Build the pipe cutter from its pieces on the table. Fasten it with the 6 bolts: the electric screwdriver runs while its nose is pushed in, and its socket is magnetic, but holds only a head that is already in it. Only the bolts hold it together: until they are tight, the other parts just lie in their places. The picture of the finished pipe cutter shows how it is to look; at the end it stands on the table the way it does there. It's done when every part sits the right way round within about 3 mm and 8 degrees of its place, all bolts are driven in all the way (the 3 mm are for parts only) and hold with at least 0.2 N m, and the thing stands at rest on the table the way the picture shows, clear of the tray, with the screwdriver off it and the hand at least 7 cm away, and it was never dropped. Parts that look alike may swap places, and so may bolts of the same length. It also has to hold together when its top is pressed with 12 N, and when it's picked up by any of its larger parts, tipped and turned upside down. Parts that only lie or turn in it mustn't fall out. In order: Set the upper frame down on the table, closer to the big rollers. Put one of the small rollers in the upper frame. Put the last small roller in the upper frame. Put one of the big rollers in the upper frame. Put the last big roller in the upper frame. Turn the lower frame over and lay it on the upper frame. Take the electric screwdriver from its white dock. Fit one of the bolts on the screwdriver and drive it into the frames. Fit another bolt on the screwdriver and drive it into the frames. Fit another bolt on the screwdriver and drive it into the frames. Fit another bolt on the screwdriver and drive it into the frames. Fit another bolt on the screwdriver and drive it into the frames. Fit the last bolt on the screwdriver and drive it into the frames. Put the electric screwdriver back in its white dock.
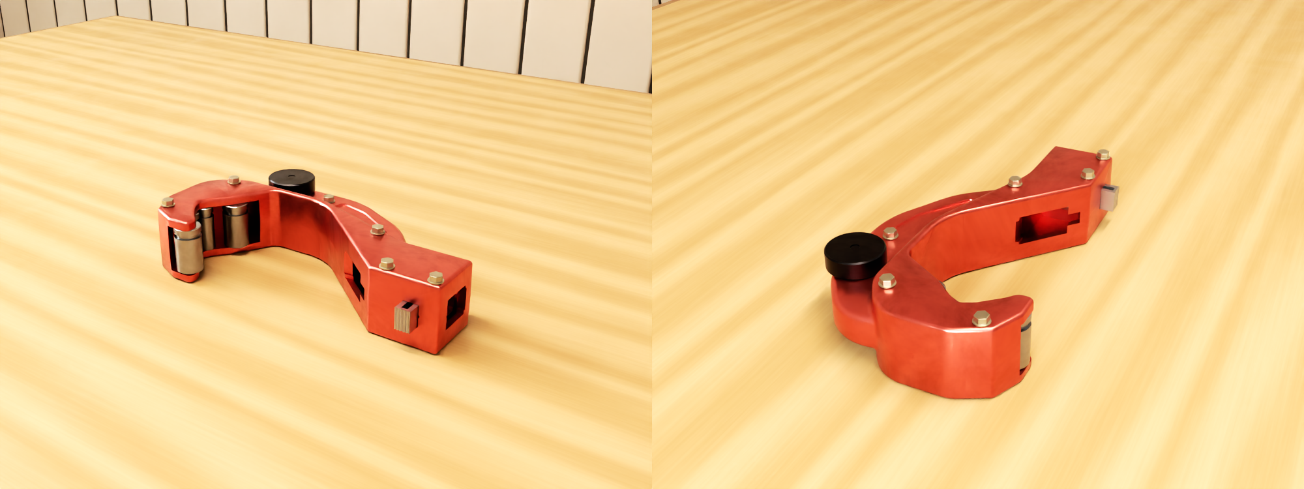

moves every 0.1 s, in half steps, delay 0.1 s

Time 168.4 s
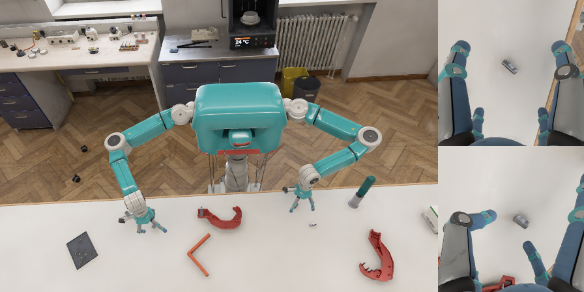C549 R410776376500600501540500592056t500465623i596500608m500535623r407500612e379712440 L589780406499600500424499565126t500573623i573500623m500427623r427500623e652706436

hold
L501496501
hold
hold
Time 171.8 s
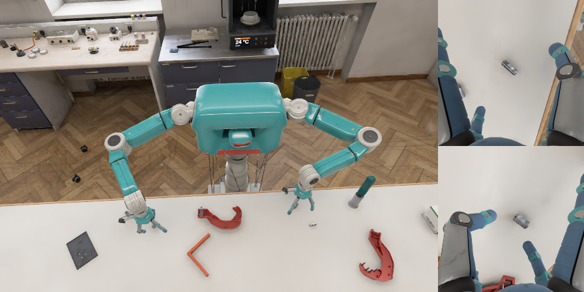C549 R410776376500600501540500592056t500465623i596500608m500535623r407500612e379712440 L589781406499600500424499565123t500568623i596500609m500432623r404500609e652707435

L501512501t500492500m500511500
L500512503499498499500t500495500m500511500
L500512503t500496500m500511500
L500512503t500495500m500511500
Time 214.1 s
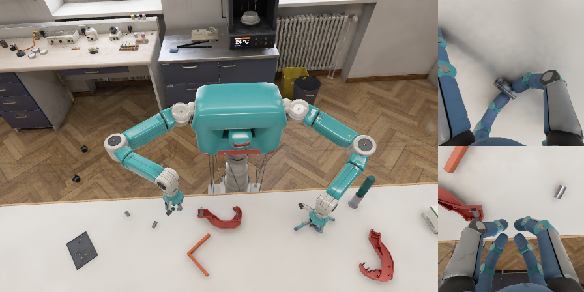C549 R444757388500600500430500572018t500485623i515500623m500516624r485500623e384703430 L604795380499600500476500597010t500512610i596500608m500488610r403500608e648715432

Lt500493494i497500503m500512490r504500503
Lt500488489i495500504m500519483r505500504
Li494500505r505500504
Lt500488491i494500505r505500504
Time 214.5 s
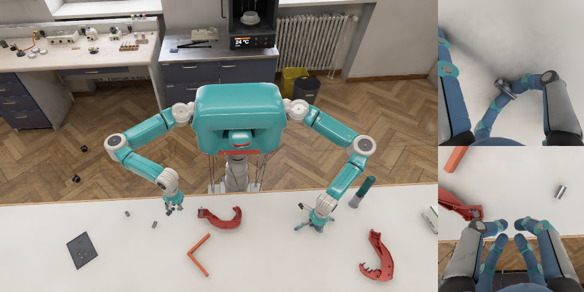C549 R444757388500600500430500572018t500485623i515500623m500516624r485500623e384703430 L604796381499600500476500597006t500510609i594500610m500491609r405500610e648715432

Li495500504m500518486
hold
Li493500506r505500504
Rt500494502i508500503m500505502r491500503 Li492500506
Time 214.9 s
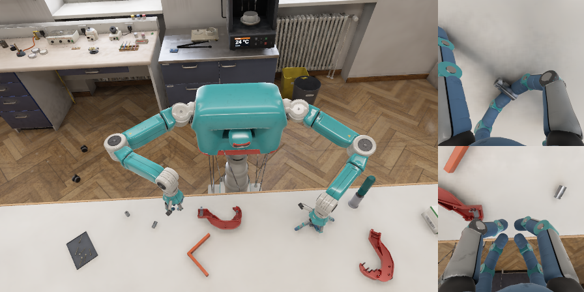C549 R444757388500600500430500572018t500485623i515500623m500516624r485500623e384703430 L604796380499600500476500597006t500510609i593500612m500491609r405500610e648715432

Rt500477506i527500506m500522505r473500505
Rt500458504i557500500m500542503r443500499 Li493500505
Rt500454499i569500486m500550498r431500486
Rt500463494m500539495r447500484 Li494500504
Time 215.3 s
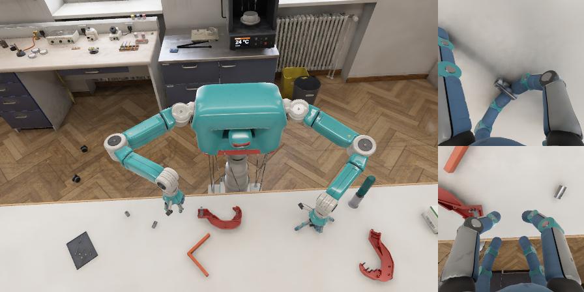C549 R444757388500600500430500572056t500464629i539500629m500533628r461500629e384703430 L604796380499600500476500597006t500510609i592500612m500491609r406500610e648715432

Ri527500487 Li495500504
Ri511500492r489500492
Ri508500494r494500495 Lr505500504
Ri504500497r494500495 Li493500505
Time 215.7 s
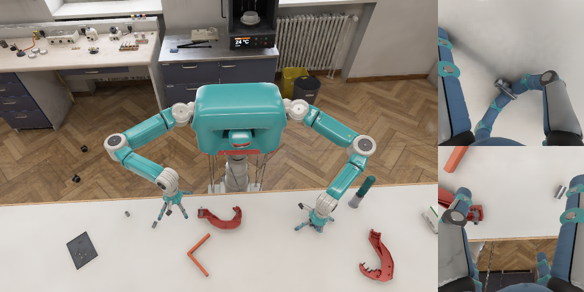C549 R444757388500600500430500572126t500428623i591500613m500571624r410500614e384703430 L604796380499600500476500597006t500510609i593500612m500491609r406500610e648715432

Ri506500494 Li493500505r505500504
Ri503500497
Ri503500497 Li495500504
hold
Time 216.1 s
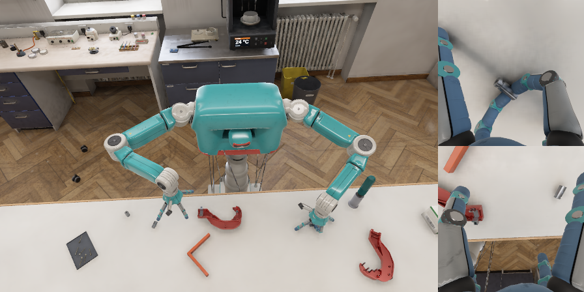C549 R444757388500600500430500572126t500427623i595500610m500572624r404500609e384703430 L604796380499600500476500597006t500510609i592500612m500491609r406500610e648715432

Ri501500499
Li493500505
Rt500502501m500499500 L500500503
Rt500509503i498500502m500488504r501500501 L501494501i493500505
Rt500520505i497500503m500472506r503500503 L501488501i495500504
Rt500529504i495500504m500457503r506500505 L501484501i495500504r505500504
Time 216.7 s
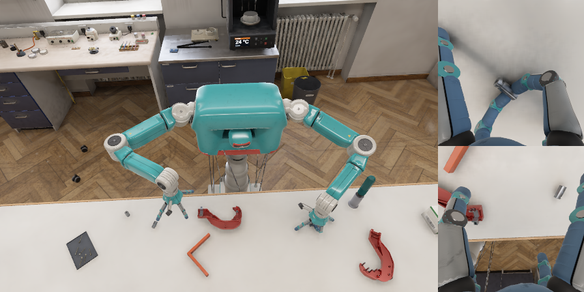C549 R444757388500600500430500572126t500429624i596500608m500570624r404500609e384703430 L604795380499600500476500597006t500510609i591500613m500491609r407500611e648715432

R503496503t500520502i495500504m500469501r507500505 L503480500i494500504r505500504
R516494501498500496500t500522498i495500504m500467493r506500505 L501468499i496500502r506500504
R531492499499500489500t500487496i504500496m500514495r495500496 L497456500r506500504
R548490498501498482500t500487496m500525496 L492446500i497500502r506500504e503468497
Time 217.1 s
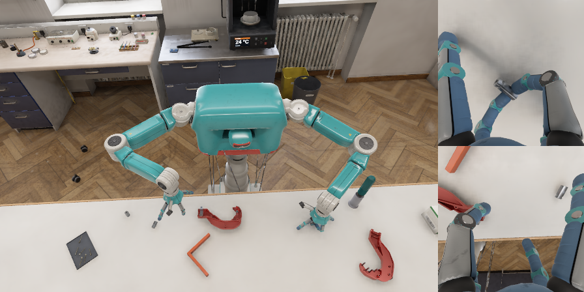C549 R445757388501600500430501572060t500457628i591500613m500530627r411500614e385703430 L605791380499600500476500597006t500510609i584500618m500491609r413500616e649713432

R565488497500498476500t500496496m500518498 L485444502500500503500i495500503r506500503
R581488498500500470500t500499498i502500498m500514498 L463452505499504513500r504500502
R589488497500500467500t500499499i502500499 L444464506500508524500i498500501
R592486500500500465500 L424474506499508531500i499500500r503500501
